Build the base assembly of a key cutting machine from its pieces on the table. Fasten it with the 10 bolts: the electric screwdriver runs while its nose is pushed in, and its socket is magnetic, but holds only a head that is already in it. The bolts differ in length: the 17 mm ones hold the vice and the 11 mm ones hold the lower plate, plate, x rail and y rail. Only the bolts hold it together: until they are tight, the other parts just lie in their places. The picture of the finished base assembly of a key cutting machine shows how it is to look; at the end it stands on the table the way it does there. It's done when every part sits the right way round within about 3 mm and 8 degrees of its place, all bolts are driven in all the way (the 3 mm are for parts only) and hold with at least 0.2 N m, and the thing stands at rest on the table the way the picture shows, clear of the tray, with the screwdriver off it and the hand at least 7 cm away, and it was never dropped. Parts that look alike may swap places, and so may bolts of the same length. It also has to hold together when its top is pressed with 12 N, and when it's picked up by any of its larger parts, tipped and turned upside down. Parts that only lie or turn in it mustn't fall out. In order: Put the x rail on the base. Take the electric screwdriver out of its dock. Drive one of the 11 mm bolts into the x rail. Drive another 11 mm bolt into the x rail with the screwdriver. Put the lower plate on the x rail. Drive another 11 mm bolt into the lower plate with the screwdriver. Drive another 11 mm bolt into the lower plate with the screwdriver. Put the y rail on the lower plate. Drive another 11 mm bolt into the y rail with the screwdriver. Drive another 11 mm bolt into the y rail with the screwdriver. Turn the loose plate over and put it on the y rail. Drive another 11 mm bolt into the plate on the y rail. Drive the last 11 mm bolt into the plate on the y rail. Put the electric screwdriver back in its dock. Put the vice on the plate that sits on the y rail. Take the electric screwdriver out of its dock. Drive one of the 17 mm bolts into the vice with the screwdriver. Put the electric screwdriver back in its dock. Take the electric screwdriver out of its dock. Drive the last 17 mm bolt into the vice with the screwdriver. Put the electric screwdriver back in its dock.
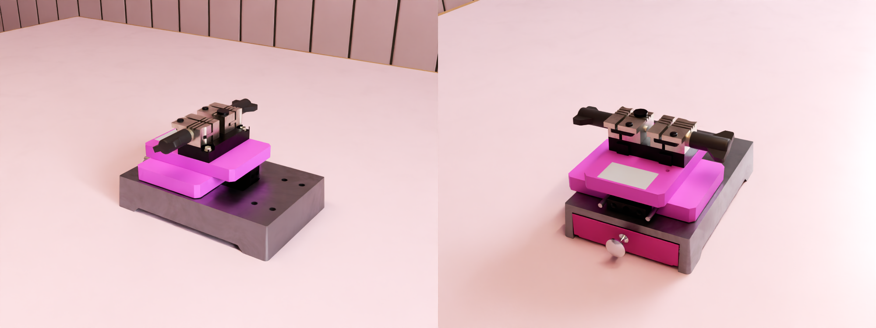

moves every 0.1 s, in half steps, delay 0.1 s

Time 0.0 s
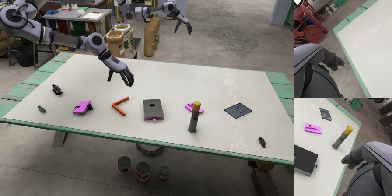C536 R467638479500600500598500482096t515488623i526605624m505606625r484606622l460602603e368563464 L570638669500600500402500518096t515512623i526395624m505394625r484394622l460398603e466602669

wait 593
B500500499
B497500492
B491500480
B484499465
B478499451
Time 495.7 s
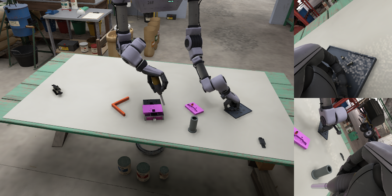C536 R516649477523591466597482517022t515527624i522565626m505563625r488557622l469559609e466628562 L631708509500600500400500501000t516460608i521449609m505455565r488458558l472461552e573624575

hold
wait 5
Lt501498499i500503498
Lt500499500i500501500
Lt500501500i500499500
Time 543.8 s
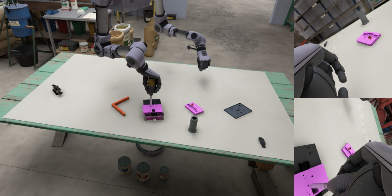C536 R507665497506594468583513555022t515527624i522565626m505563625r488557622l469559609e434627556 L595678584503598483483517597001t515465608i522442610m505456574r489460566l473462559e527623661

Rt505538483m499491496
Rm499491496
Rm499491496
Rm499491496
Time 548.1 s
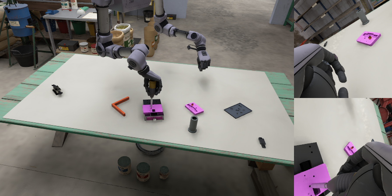C536 R508669498505594467583515554022t515527624i522566626m505563625r488557622l469559609e436628557 L595678584503598483483517597001t515465608i522442610m505456574r489460566l473462559e527623661

R500498502m499490496
Rm499490496
R500498500m499490496
Rm499490496
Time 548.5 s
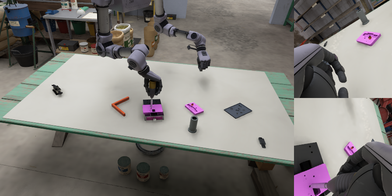C536 R508669498505594467583515554022t515527624i522566626m505563625r488557622l469559609e436628558 L595678584502598483483517597001t515465608i522442610m505456574r489460566l473462559e527623661

Rm499490495
Rm499490495
Rm499490496
Rm499490496
R498498500m499490496
R498500499m499490496
R498500499m499490496
R500500500m499490496
R500500500m499490496
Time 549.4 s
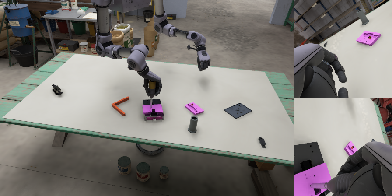C536 R508669497505594467583515554022t515527624i522566626m505563625r488557622l469559609e436628557 L595678584502598483483517597001t515465608i522442610m505456574r489460566l473462559e527623661

R502500500m499490496
R502500500m499490495
R502500501m499490495
R500500502m499490496
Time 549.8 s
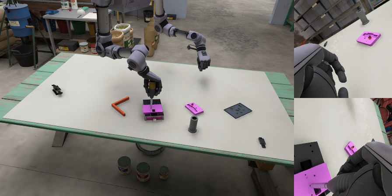C536 R508669497505594467583515554022t515527624i522566626m505563625r488557622l469559609e436628557 L595678584502598483483517597001t515465608i522442610m505456574r489460566l473462559e527623661

R499502502m499490496
Rm499490496
R498500500m499490496
R498500499m499490496
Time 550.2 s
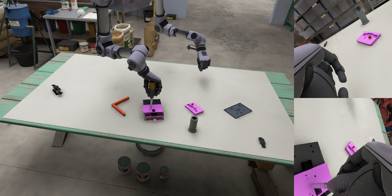C536 R508670498505594467583515554022t515527624i522565626m505563625r488557622l469559609e436628558 L595678584502598483483517597001t515465608i522442610m505456574r489460566l473462559e527623661

R498500499m499490496
R500500498m499490495
Rm499490495
Rm499490496
